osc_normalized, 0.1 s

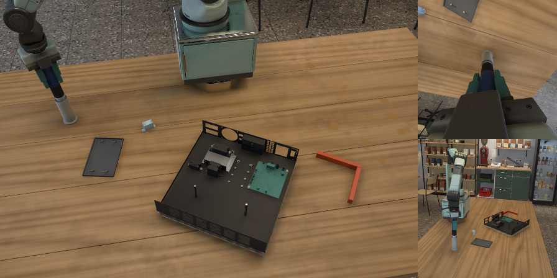R 140 -522 177, -1 1 -100, 44 -90 -1, 33. Camera 1050 -164 892, -64 8 -76, 15 99 -2

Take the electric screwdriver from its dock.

[0.000, -0.001, 0.028, 0.000, 0.000, 0.000, 0.99]
